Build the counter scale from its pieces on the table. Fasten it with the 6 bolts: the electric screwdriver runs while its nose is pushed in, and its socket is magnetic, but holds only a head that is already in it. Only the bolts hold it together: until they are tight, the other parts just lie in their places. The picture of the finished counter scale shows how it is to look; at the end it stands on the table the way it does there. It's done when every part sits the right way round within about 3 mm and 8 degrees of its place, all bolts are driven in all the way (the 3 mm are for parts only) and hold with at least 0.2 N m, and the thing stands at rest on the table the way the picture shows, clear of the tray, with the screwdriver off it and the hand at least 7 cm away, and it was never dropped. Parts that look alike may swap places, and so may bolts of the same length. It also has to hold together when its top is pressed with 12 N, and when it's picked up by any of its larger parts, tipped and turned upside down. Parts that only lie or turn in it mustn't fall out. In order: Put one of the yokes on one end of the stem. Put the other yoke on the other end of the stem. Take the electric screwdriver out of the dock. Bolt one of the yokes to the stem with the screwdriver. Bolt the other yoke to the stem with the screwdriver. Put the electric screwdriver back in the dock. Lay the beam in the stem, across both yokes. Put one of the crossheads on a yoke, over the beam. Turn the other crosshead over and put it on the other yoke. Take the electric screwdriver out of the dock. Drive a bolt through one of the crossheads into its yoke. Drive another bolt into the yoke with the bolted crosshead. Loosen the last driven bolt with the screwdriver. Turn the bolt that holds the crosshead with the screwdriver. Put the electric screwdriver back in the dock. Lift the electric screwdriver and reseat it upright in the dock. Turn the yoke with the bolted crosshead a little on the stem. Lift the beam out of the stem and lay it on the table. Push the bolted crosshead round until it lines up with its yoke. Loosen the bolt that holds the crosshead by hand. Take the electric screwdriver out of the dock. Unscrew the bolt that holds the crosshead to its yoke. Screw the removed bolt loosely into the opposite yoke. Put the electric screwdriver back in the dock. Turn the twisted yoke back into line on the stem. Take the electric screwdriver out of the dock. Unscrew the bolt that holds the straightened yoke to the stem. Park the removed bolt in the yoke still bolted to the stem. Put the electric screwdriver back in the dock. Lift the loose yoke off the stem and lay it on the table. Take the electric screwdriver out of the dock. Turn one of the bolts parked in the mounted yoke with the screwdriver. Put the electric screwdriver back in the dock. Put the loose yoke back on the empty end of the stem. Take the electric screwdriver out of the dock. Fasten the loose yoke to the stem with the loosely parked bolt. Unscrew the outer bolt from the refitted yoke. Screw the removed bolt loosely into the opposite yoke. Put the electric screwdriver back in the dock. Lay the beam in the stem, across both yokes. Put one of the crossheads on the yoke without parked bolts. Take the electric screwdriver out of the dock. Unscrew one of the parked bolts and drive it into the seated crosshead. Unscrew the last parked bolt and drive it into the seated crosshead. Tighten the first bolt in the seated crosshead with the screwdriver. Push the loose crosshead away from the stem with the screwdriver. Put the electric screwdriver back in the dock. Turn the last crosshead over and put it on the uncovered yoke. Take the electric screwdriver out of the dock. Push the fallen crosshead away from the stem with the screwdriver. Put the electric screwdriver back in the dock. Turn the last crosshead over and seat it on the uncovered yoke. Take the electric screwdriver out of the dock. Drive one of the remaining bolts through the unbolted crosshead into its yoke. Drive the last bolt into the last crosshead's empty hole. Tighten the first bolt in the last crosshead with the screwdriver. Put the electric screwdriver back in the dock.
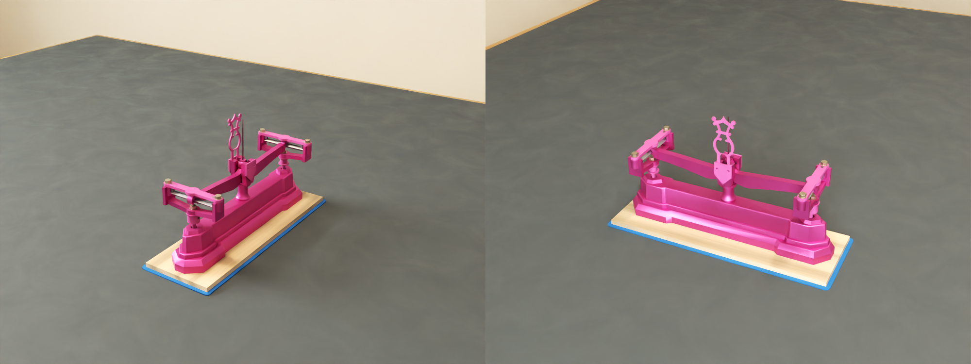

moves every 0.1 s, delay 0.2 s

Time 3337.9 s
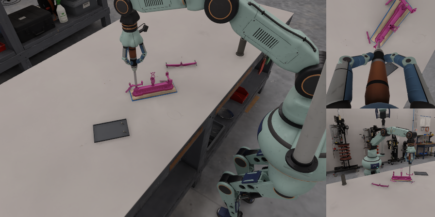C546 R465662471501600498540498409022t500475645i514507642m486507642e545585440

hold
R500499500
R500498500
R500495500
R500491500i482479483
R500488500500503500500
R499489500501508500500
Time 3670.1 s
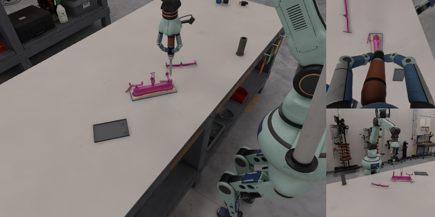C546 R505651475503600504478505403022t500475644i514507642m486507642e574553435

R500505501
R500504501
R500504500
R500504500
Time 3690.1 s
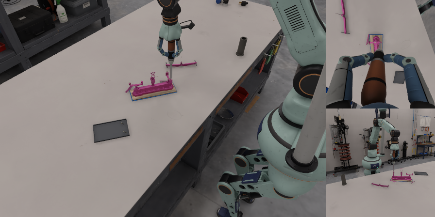C546 R505656476503600504478505403022t500475644i514507642m486507642e572555436

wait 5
R500498500
R500496500
R500495500
R500495500
R500496500
hold
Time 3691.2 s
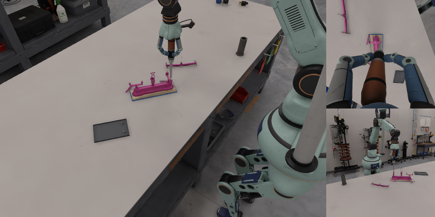C546 R505655476503600504478505403022t500475644i514507642m486507642e572554436

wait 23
R500499499
R499499498
hold
R499499499
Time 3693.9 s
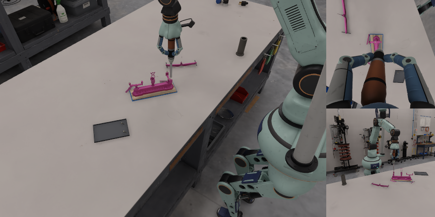C546 R505654476503600504478505403022t500475644i514507642m486507642e572554435

R499501499
R499502499
R500503500
R500503500
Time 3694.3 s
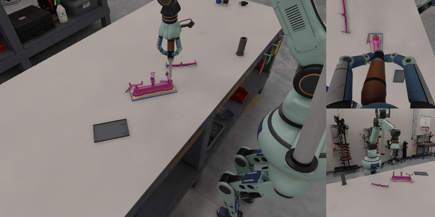C546 R505655475503600504478505403022t500475644i514507642m486507642e572555435

R500502500
R500499500
hold
hold
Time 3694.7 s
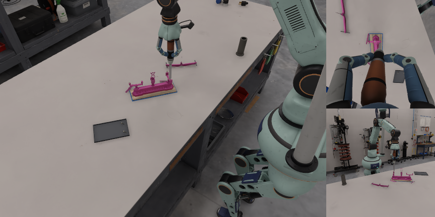C546 R505655475503600504478505403022t500475644i514507642m486507642e572555435

hold
hold
hold
hold
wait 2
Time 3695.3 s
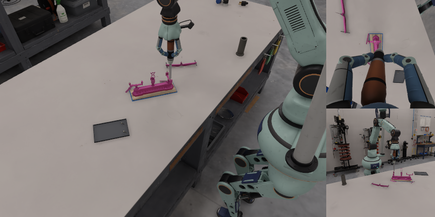C546 R505655475503600504478505403022t500475644i514507642m486507642e572555435

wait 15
Rm519482485
hold
hold
Rt500529483
hold
hold
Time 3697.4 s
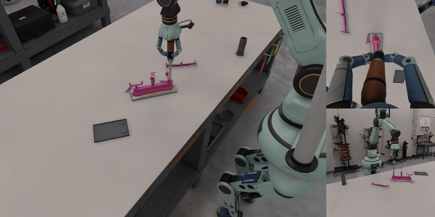C546 R505655475503600504478505403022t500475644i514507642m486507642e572555435

hold
hold
hold
hold
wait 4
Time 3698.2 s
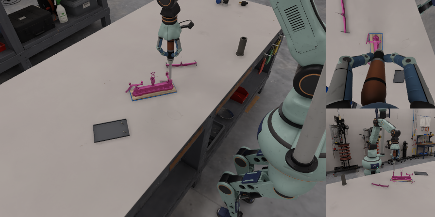C546 R505655475503600504478505403022t500475644i514507642m486507642e572555435

hold
hold
hold
hold
hold
hold
hold
hold
Rm519483484
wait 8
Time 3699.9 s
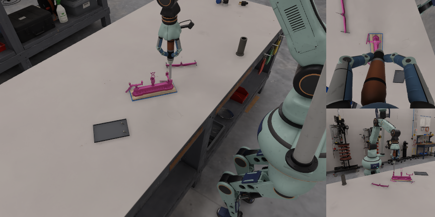C546 R505655475503600504478505403022t500475644i514507642m486507642e572555435

hold
hold
hold
hold
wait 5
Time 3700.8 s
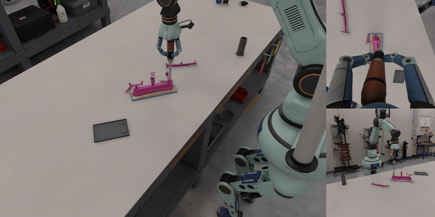C546 R505655475503600504478505403022t500475644i514507642m486507642e572555435

hold
hold
hold
Rt500529484
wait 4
